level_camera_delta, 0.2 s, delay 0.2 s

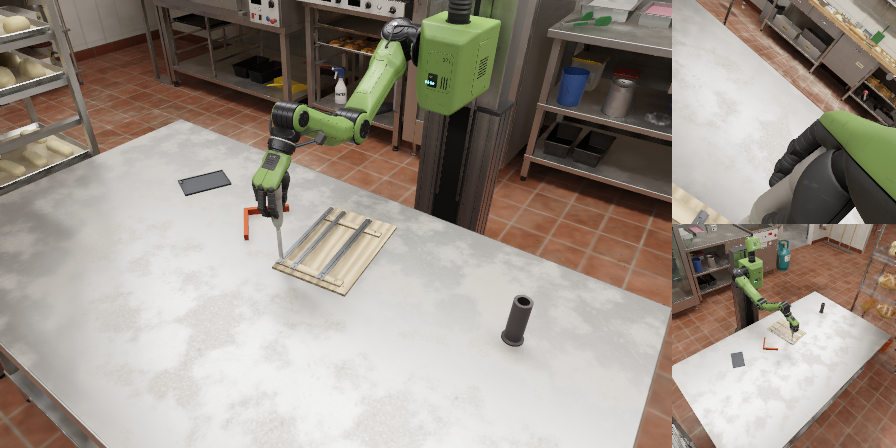R -143 674 969, -2 100 -3, -45 -3 -89, 21, tips 15 20 124, 24 57 125, 6 57 125, -10 43 56. Base. Camera 845, 0 59 81, 100 0 0

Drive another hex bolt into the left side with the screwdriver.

R500501503500500500485t500519496i498491496m500492496r500500500 B500500500
